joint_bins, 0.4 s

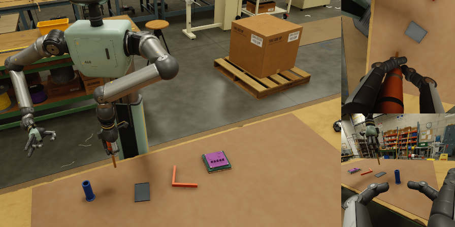R joints -16 70 -45 99 23 45 135, 396 -264 214, 57 82 -3, 82 -57 -1, 36, tips 0 -28 129, 23 103 129, 0 26 131, -23 103 129. L joints 97 33 -110 111 -70 1 28, 470 127 271, -1 -4 -100, 75 66 -3, 21, tips 0 14 144, 23 9 141, 0 -25 150, -23 5 142. Torso joints 883. Base. Camera 1387 591 1190, -79 -15 -59, -15 99 -5

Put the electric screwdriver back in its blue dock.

128 127 129 124 128 132 130 73 128 128 128 128 128 128 128 128 128 128 128 128 128 124 128 126 127 129 130 12 128 128 128 128 128 128 128 128 128 128 128 128 128 128 129 128
